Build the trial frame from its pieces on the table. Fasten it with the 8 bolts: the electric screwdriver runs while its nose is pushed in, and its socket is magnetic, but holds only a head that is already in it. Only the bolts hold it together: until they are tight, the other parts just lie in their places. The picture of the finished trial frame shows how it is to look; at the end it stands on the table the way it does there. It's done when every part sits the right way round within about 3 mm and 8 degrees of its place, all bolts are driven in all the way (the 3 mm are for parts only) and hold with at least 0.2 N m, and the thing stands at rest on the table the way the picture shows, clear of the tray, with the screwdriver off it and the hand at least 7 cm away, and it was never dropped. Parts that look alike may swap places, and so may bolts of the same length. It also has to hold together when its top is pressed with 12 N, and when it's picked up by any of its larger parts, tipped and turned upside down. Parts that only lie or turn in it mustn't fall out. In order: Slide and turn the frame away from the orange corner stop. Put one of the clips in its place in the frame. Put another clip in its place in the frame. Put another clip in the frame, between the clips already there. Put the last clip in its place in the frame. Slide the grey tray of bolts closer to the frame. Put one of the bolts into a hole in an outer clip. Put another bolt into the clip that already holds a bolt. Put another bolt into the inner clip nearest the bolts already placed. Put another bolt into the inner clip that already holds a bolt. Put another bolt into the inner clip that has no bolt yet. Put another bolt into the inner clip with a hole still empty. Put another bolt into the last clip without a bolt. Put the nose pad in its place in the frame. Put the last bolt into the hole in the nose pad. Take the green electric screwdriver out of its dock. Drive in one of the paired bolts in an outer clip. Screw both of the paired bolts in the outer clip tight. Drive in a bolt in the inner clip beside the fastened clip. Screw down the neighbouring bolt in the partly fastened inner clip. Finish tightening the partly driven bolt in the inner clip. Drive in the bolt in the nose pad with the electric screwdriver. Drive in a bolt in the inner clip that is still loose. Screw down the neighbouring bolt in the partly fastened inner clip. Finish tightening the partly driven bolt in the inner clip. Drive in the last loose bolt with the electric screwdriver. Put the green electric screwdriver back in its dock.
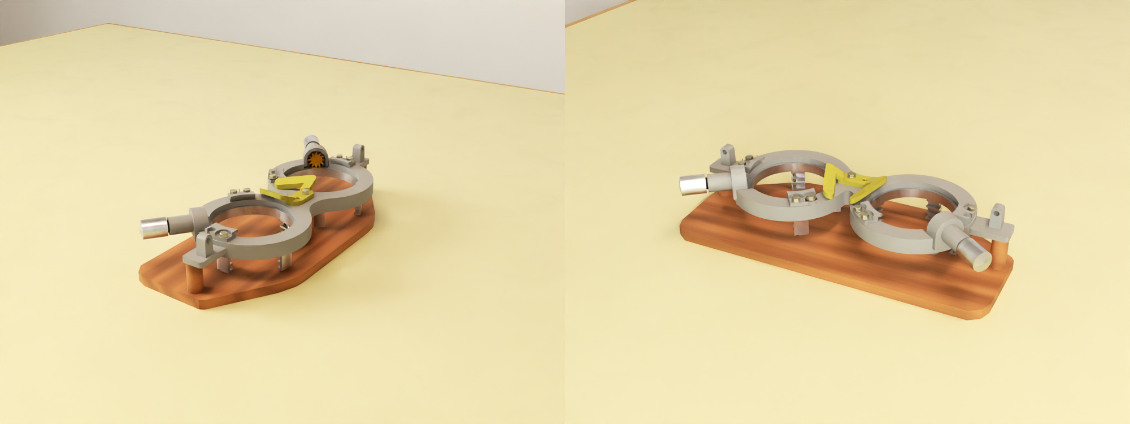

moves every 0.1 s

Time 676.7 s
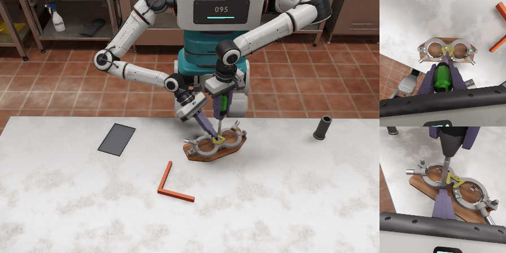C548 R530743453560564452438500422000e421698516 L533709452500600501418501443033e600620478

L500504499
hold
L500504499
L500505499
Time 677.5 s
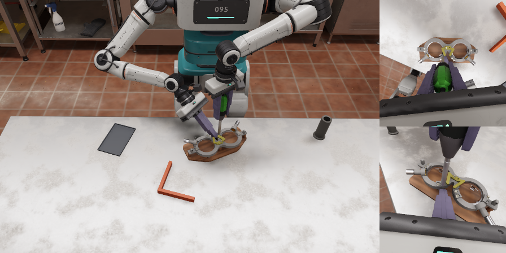C548 R530743453560564452438500422000e421698516 L533710452500600501418501443033e599620478

hold
hold
hold
hold
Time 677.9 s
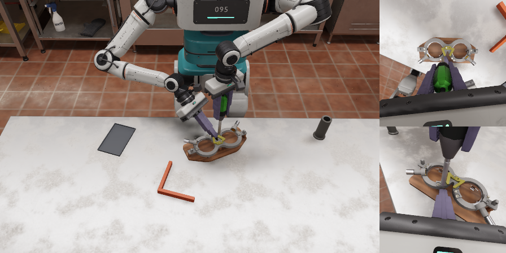C548 R530743453560564452438500422000e421698516 L533710452500600501418501443033e599621478

hold
hold
hold
hold
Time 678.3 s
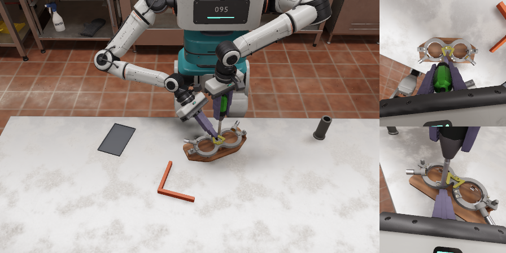C548 R530743453560564452438500422000e421698516 L533710452500600501418501443033e599621478

hold
hold
hold
hold
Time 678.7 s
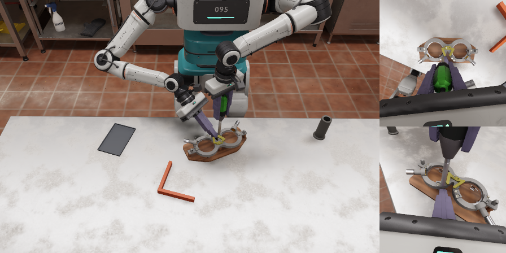C548 R530743453560564452438500422000e421698516 L533710452500600501418501443033e599621478

hold
hold
hold
hold
L500503499
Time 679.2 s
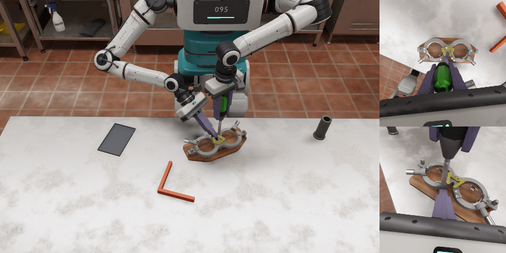C548 R530743453560564452438500422000e421698516 L533710452500600501418501443033e599621478

L500501499
L500499499
L501495501
L501493502
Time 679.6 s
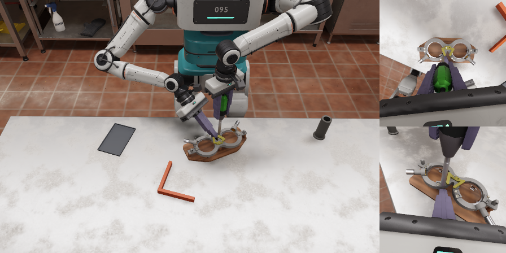C548 R530743453560564452438500422000e421698516 L533709452500600501418500443033e600620478

L503492505
L503497505e503494503
L502501503
L501503501
